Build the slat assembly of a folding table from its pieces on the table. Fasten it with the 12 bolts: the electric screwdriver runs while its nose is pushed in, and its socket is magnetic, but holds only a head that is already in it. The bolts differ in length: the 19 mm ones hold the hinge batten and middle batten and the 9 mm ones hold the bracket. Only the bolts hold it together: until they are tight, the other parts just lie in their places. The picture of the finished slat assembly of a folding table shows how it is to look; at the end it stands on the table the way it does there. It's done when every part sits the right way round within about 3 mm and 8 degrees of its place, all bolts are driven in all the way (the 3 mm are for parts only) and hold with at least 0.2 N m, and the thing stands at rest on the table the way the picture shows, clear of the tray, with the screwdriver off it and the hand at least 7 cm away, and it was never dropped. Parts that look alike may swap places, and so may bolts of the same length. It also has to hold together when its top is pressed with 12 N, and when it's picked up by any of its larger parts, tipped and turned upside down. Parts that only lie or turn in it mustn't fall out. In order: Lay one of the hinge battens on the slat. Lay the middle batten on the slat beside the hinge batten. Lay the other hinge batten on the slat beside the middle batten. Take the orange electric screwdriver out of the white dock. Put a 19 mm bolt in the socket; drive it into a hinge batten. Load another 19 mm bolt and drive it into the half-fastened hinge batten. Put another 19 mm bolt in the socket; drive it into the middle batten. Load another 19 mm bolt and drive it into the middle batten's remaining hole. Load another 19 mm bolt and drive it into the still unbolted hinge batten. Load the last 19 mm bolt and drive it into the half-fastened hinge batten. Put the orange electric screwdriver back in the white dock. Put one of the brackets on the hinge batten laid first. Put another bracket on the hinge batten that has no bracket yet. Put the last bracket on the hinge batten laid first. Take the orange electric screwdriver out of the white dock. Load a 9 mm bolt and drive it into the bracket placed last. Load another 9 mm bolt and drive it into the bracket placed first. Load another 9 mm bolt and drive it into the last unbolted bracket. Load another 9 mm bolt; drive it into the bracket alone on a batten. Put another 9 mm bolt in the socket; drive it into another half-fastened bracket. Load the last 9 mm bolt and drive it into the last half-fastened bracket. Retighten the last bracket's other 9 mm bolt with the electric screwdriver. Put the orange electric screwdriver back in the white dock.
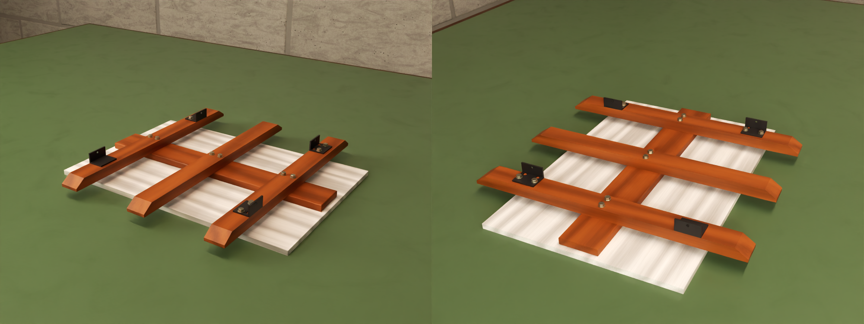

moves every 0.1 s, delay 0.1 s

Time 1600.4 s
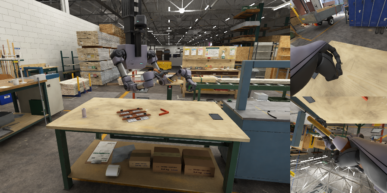C515 R546534615573441535521568570000t535563603i521537568m505536568r489532564l475529562e460572637 L605589633468591473438501578000t516459608i521448609m505456568r488459561l473462555e553575719

R492554511510499508500i499510489m503510490r502512488l500511485 L462528481488506513500
R490555512510500509500i499510489m503510490r502512488l500511485 L461528480488506512500
R491553512509500508500i499509489m503510490r502512488l500511484 L460530480489506512500
R493552512509500508500i499509489m503510489r502512488l500511484 L460530480489506512500
R495551512509499508500i499509488m503510489r502512488l500511484 L461529480488505512500
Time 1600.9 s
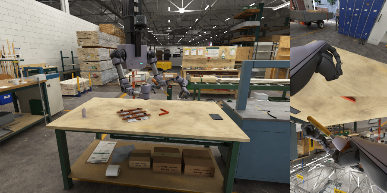C515 R542561620580446525512557582000t535563603i521537568m505536568r489532564l475529562e451579648 L584604623446575461446505584000t516459608i521448609m505456568r488459561l473462555e542580721

R497548511509500508500i499510488m503510489r502512488l500511484 L462529480488505512500
R502540505506500506500i499510489m503510490r502512488l500511484 L462529481488506512500
R507532500504500505500i499510489m503510490r502512488l500511485 L461529480488506513500
R507515498i499510489m503510490r502512488l500511485 L463528480488505512500
R503505499i499509489m503510489r502512488l500511484 L463525481489505511500
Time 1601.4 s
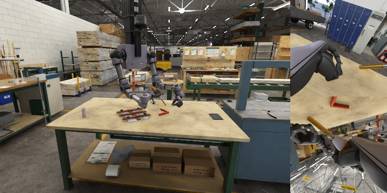C515 R542583623585451519507547588000t535563603i521537568m505536568r489532564l475529562e448581652 L563617612428552454453512587000t516459608i521448609m505456568r488459561l473462555e535581717

Ri499509489m503510489r502512488l500511484 L467511490492504508500
Ri499509489m503510489r502512488l500511484 L475497498496502505500
Ri499510489m503510490r502512488l500511485 L486494502
Ri499510489m503510490r502512488l500511485
Ri499509489m503510490r502512488l500511484
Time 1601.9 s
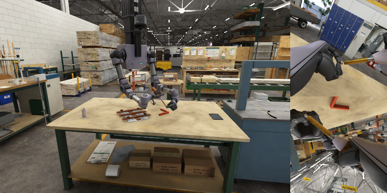C515 R542583623585451520507547588000t535563603i521537568m505536568r489532564l475529562e449581651 L550620609421539453455516588000t516459608i521448609m505456568r488459561l473462555e530581713

Ri499509488m503510489r502512488l500511484
Ri499509488m503510489r502512488l500511484
Ri499510488m503510489r502512488l500511485
Ri499510489m503510490r502512488l500511485
Ri499510489m503510490r502512488l500511485
Ri499510489m503510490r502512488l500511484 L500499500
Ri499510489m503510489r502512488l500511484
Ri499509489m503510489r502512488l500511484
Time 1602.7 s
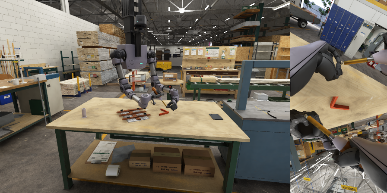C515 R542583623585451520507547588000t535563603i521537568m505536568r489532564l475529562e449581651 L550620609421539453455516588000t516459608i521448609m505456568r488459561l473462555e530581713

Ri499509489m503510489r502512488l500511485
Ri499509489m503510490r502512488l500511485
Ri499510489m503510490r502512488l500511485
Ri499510489m503510490r502512488l500511484
Ri499509488m503510489r502512488l500511484
Ri499509488m503510489r502512488l500511484
Ri499509489m503510489r502512488l500511485
Ri499510489m503510490r502512488l500511485
Ri499510489m503510490r502512488l500511485
Ri499510489m503510490r502512488l500511484
Ri499509489m503510489r502512488l500511484
Ri499509489m503510489r502512488l500511484
Ri499509489m503510489r502512488l500511485
Ri499510489m503510490r502512488l500511485
Ri499510489m503510490r502512488l500511484
Ri499509489m503510490r502512488l500511484
Ri499509488m503510489r502512488l500511484
Ri499509488m503510489r502512488l500511485
Ri499510489m503510489r502512488l500511485
Ri499510489m503510490r502512488l500511485
Ri499510489m503510490r502512488l500511484
Ri499509489m503510490r502512488l500511484
Ri499509489m503510489r502512488l500511484
Ri499510489m503510489r502512488l500511485
Ri499510489m503510489r502512488l500511485
Ri499510489m503510490r502512488l500511485
Ri499509488m503510490r502512488l500511484
Ri499509488m503510489r502512488l500511484
Ri499509488m503510489r502512488l500511484
Ri499510489m503510489r502512488l500511485
Ri499510489m503510490r502512488l500511485
Ri499510489m503510490r502512488l500511485
Ri499510489m503510490r502512488l500511484
Ri499510489m503510489r502512488l500511484
Ri499509489m503510489r502512488l500511484
Ri499509489m503510489r502512488l500511485
Ri499509489m503510490r502512488l500511485
Ri499510489m503510490r502512488l500511484
Ri499510489m503510490r502512488l500511484
Ri499509488m503510489r502512488l500511484
Ri499509488m503510489r502512488l500511485
Ri499509489m503510489r502512488l500511485
Ri499510489m503510490r502512488l500511485
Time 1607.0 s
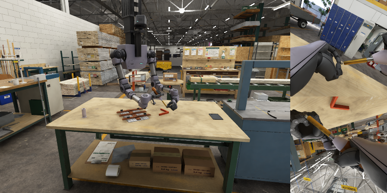C515 R542583623585451520507547588000t535563603i521537568m505536568r489532564l475529562e449581651 L550620609421539453455516588000t516459608i521448609m505456568r488459561l473462555e530581713

Ri499510489m503510490r502512488l500511484
Ri499510489m503510490r502512488l500511484
Ri499510489m503510489r502512488l500511484
Ri499509489m503510489r502512488l500511485
Ri499509489m503510489r502512488l500511485
Ri499509489m503510490r502512488l500511485
Ri499510489m503510490r502512488l500511484
Ri499510489m503510490r502512488l500511484
Ri499509488m503510489r502512488l500511484
Ri499509488m503510489r502512488l500511485
Ri499509489m503510489r502512488l500511485
Ri499510489m503510490r502512488l500511485
Ri499510489m503510490r502512488l500511484
Ri499510489m503510490r502512488l500511484
Ri499510489m503510489r502512488l500511484
Ri499509489m503510489r502512488l500511485
Ri499509489m503510489r502512488l500511485
Ri499509489m503510490r502512488l500511484
Ri499510489m503510490r502512488l500511484
Ri499510489m503510490r502512488l500511484
Ri499509489m503510489r502512488l500511485
Ri498509488m503510489r502512488l500511485
Ri498509488m503510489r502512488l500511484
Ri498510489m503510490r502512488l500511484
Ri499510489m503510490r502512488l500511485
Ri499510489m503510490r502512488l500511485
R501499499502502500500i499510489m503510489r502512488l500511484 L500500499497501500500
R500498496506507497500i498509489m503510489r502512488l500511484 L498500498489503499500
R500497494509511496500i498509489m503510489r502512488l500511484 L498500498481505499500
R500498496506508497500i498510489m503510490r502512488l500511485 L498501499477505499500
R500499498i498510489m503510490r502512488l500511485 L500499498479504499500
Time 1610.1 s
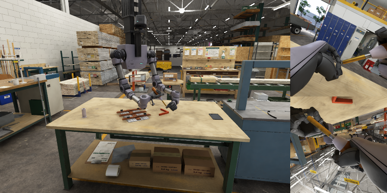C515 R542582621584447507518539590000t535563603i521537568m505536568r489532564l475529562e448582654 L549620608419532450460532586000t516459608i521448609m505456568r488459561l473462555e534580712

R500499498500501500500i498509489m503510490r502512488l500511485 L500499498487502499500
Ri498509488m503510489r502512488l500511484
Ri498509488m503510489r502512488l500511484
Ri498510489m503510489r502512488l500511484
Ri498510489m503510490r502512488l500511485 L501499499
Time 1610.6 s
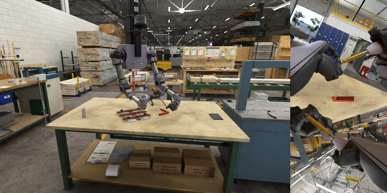C515 R542582621584446505519539590000t535563603i521537568m505536568r489532564l475529562e447582656 L549619608418525448463545581000t516459608i521448609m505456568r488459561l473462555e542576706

R501499499500500501500i499510489m503510490r502512488l500511485
Ri498510489m503510490r502512488l500511485
Ri498510489m503510489r502512488l500511484
Ri498509489m503510489r502512488l500511484
Ri498509489m503510489r502512488l500511484
Ri498510489m503510490r502512488l500511485
Ri498510489m503510490r502512488l500511485 L500499500
Ri498509489m503510490r502512488l500511485 L500498500
Ri498509488m503510489r502512488l500511484 L499497500
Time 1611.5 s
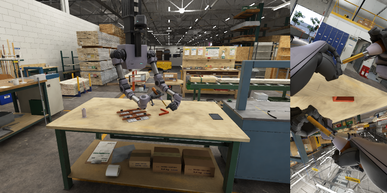C515 R542582620584446505519539590000t535563603i521537568m505536568r489532564l475529562e447582656 L549619607418525448463545581000t516459608i521448609m505456568r488459561l473462555e542576706

Ri498509488m503510489r502512488l500511484 L498497500
Ri498510489m503510489r502512488l500511484
Ri498510489m503510490r502512488l500511485
Ri498510489m503510490r502512488l500511485 L500498499
Ri498510489m503510490r502512488l500511485 L500498498500500501500t501498500
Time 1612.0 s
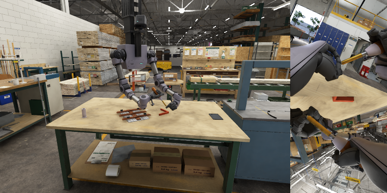C515 R542582620584446505519539590000t535563603i521537568m505536568r489532564l475529562e447582656 L549618608418525448463545581000t516459608i521448609m505456568r488459561l473462555e540577707

Ri498510489m503510490r502512488l500511484 L499499499505498505500
Ri498510489m503510490r502512488l500511484 L499501501510495509500
R500500501i498510489m503510490r502512488l500511484 L498502504513494511500
Ri498510489m503510489r502512488l500511485 L498502504513494510500
Ri498510489m503510489r502512488l500511485 L499500502509496506500
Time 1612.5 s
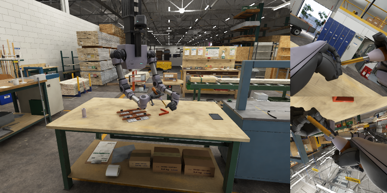C515 R542582621584447505519539590000t535563603i521537568m505536568r489532564l475529562e447582656 L548618608419522447453529583000t516459608i521448609m505456568r488459561l473462555e536579712

Ri498509489m503510489r502512488l500511485
Ri498509489m503510490r502512488l500511484 L501501499
Ri498510489m503510490r502512488l500511484 L502503498
Ri498510489m503510490r502512488l500511484 L502503499
Ri498510489m503510490r502512488l500511485 L503503499
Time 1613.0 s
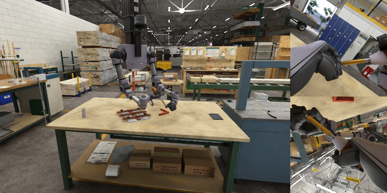C515 R542582621584446505519539590000t535563603i521537568m505536568r489532564l475529562e447582656 L549619608419522446450523584000t516459608i521448609m505456568r488459561l473462555e533581714

Ri498509489m503510489r502512488l500511485 L503503499
Ri498509488m503510489r502512488l500511485 L503502499
Ri498509488m503510489r502512488l500511484
Ri498510489m503510490r502512488l500511484
Ri498510489m503510490r502512488l500511484
Ri498510489m503510490r502512488l500511485
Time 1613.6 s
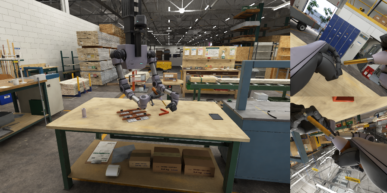C515 R542582621584446505519539590000t535563603i521537568m505536568r489532564l475529562e447582656 L550620608419523446450523584000t516459608i521448609m505456568r488459561l473462555e534580713

Ri498510489m503510490r502512488l500511485
Ri498510489m503510489r502512488l500511485
R500500501499498501500i498509489m503510489r502512488l500511484 L500500499502501499500
R500500504496495503500i498509489m503510489r502512488l500511484 L501500499506502495500
R499499505494493504500i498509489m503510490r502512488l500511484 L502499499509502492500
R499498504493492504500i498510489m503510490r502512488l500511485 L502499500510502491500
R499499503495494503500i498510489m503510490r502512488l500511485 L502500500507502493500
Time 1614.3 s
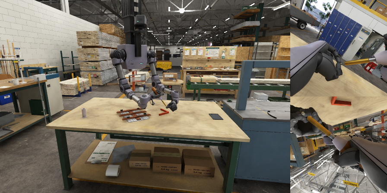C515 R542582623585449514512544589000t535563603i521537568m505536568r489532564l475529562e447582654 L550620608420533450454519587000t516459608i521448609m505456568r488459561l473462555e533581713

Ri498509489m503510490r502512488l500511485
Ri498509488m503510489r502512488l500511484
Ri498509488m503510489r502512488l500511484
Ri498510489m503510489r502512488l500511484
Ri498510489m503510490r502512488l500511485
Ri498510489m503510490r502512488l500511485
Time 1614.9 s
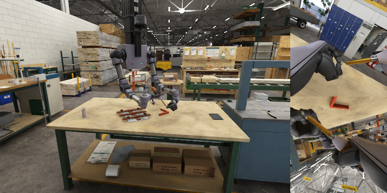C515 R542583623585451519508547588000t535563603i521537568m505536568r489532564l475529562e448581652 L550621608421539453456517588000t516459608i521448609m505456568r488459561l473462555e531581712

Ri498510489m503510490r502512488l500511485
Ri498510489m503510490r502512488l500511484
Ri498509489m503510489r502512488l500511484
Ri498509489m503510489r502512488l500511484
Ri498509489m503510489r502512488l500511485
Ri498510489m503510490r502512488l500511485
Ri498510489m503510490r502512488l500511485
Ri498509488m503510490r502512488l500511484
Ri498509488m503510489r502512488l500511484
Ri498509489m503510489r502512488l500511484
Ri498510489m503510490r502512488l500511485
Ri498510489m503510490r502512488l500511485
Ri498510489m503510490r502512488l500511485
Ri498510489m503510489r502512488l500511484
Ri498509489m503510489r502512488l500511484
Ri498509489m503510489r502512488l500511484
Ri498510489m503510490r502512488l500511485 Lt502497499
Ri498510489m503510490r502512488l500511485
Ri498510489m503510490r502512488l500511484
Ri498509489m503510490r502512488l500511484
Ri498509488m503510489r502512488l500511484
